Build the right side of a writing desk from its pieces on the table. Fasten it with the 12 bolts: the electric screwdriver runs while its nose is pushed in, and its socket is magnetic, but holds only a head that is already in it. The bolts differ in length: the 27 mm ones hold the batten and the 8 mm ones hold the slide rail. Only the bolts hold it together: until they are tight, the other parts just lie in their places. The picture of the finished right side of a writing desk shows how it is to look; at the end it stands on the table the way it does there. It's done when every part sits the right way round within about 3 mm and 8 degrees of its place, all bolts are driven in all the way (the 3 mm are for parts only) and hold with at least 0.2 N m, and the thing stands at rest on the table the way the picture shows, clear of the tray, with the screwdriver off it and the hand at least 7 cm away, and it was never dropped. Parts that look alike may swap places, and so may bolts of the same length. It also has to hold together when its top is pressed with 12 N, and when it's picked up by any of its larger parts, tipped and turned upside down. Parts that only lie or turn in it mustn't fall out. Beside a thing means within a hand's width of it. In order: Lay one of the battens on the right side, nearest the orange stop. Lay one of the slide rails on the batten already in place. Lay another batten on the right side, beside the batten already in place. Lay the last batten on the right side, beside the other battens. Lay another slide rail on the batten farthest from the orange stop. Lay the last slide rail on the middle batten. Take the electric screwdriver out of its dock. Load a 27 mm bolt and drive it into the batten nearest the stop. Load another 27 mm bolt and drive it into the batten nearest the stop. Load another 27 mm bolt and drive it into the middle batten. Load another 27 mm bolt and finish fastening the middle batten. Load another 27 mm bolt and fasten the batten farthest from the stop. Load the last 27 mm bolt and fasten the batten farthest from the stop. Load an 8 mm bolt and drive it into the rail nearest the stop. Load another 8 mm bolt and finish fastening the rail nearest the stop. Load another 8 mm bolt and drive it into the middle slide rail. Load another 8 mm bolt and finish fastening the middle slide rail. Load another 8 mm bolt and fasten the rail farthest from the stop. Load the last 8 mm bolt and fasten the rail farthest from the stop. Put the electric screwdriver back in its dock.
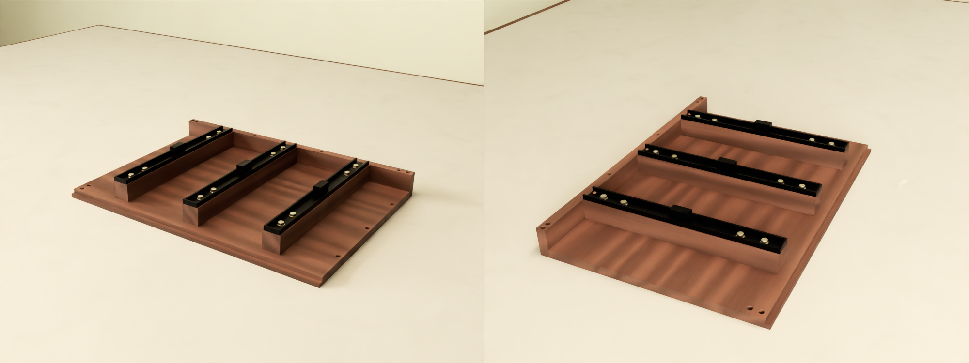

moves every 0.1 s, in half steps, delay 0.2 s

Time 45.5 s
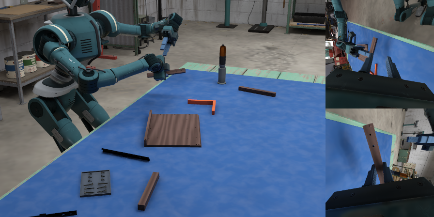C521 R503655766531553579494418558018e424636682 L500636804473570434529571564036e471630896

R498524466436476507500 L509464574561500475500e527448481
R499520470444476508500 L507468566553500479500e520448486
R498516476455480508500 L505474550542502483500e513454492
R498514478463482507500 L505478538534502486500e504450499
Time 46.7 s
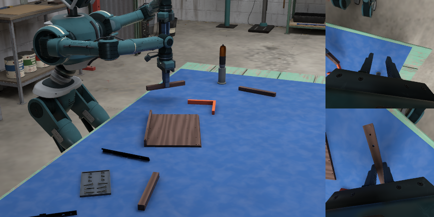C521 R502666750502600501463500593018e444608703 L503623831502600502540497592036e476603893

hold
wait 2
B505501493
B514503480
R502500500 L504502497 B526504464
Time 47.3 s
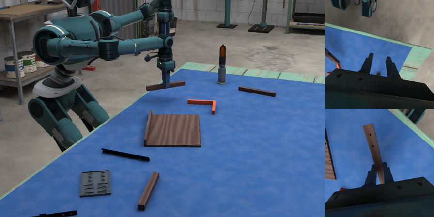C521 R502666750502600501463500593018e444608703 L503623831502600502540497592036e476603893

B536505450
B544506440
B548506435
B548506433
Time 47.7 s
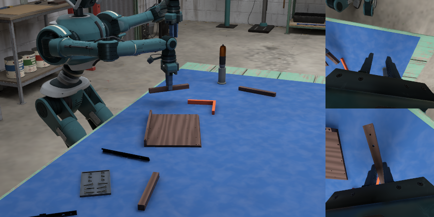C521 R507666736503600501472500596018e444608695 L516623816502600502549497587036e496603881

B546506436
B541506442
B533505453
B523503468
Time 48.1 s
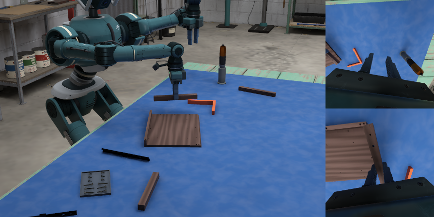C521 R514666706503600501492500600018e443608678 L539623782502600502566497575036e532603850

B512502484
hold
hold
hold
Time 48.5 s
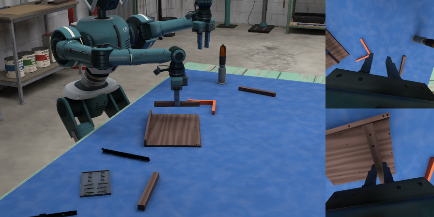C521 R514666689503600501503499600018e442608669 L547624762502600502573497568036e548603831

L500500498
hold
R500500500
hold
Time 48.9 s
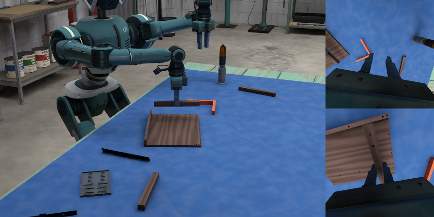C521 R514666690503600500503500600018e442608670 L547623763502600502573497568036e547603831

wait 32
R500502500
R496510499
R491522497
R487534494
R485542495
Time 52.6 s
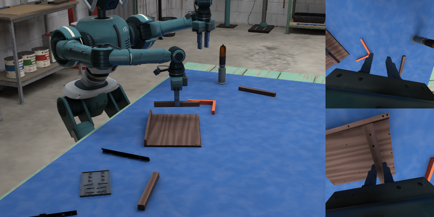C521 R514667690503600500503500600018e441608669 L547623763502600502573497568036e547603831

R489540496
R495532497
R497524496
R498516498
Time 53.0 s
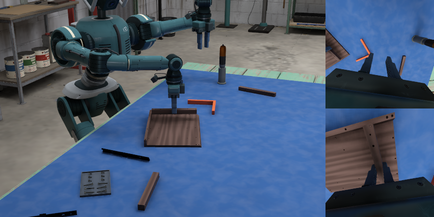C521 R511675689503600500503500600018e439612668 L547623763502600502573497568036e547603831

R496508501
R496504501
R498504498
R498506500
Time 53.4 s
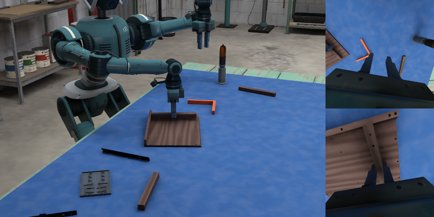C521 R511679688503600500503500600018e439614667 L547623763502600502573497568036e547603831

R500506500
R500508500
hold
R502504500
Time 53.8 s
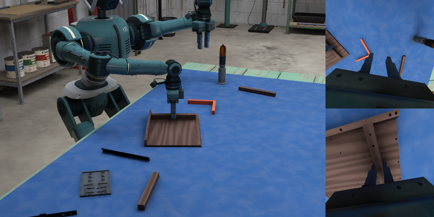C521 R510680688503600500503500600018e439615667 L547623763502600502573497568036e547603831

hold
hold
hold
hold
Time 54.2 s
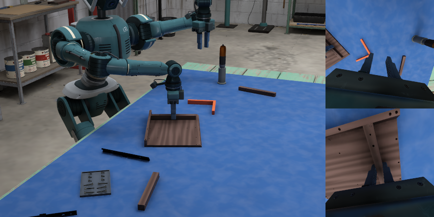C521 R510681688502600500502500600018e439615667 L547623763503600502573497568036e547603831

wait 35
R500502498500502500514
hold
R500500500
hold
hold
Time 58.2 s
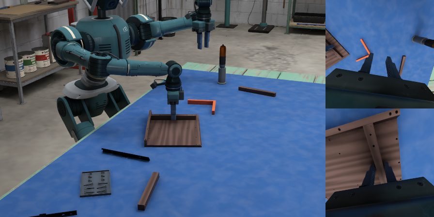C521 R510681688502600500503500600031e439616667 L547623763502600502573497568036e547603831

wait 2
R500498500
hold
R500496500
R500490500
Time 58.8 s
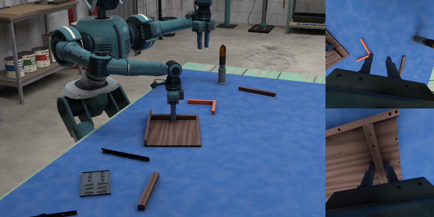C521 R510681688502600500503500600032e439615667 L547623763502600502573497568036e547603831

R500476500
R499464496500502500528
R494456487500514500500
R488454478500530500500
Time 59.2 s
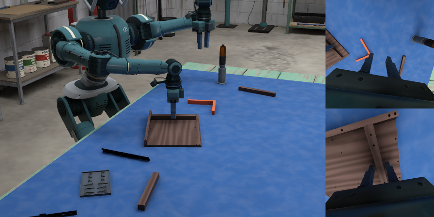C521 R510678688502600500503500600032e439614667 L547623763502600502573497568036e547603831

R479466461500552500500
R472478444500570500500
R466486433502582500500
R465488429502586500500
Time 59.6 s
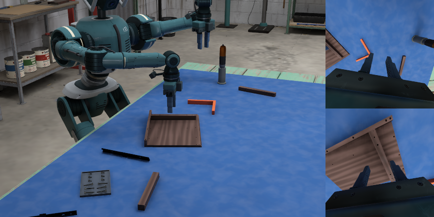C521 R508669683503600500526500596060e435609664 L547623763502600502573497568036e547603831

R465486427500590500500
R465486427500590500500
R465488427500588500500
R465488427500588500500
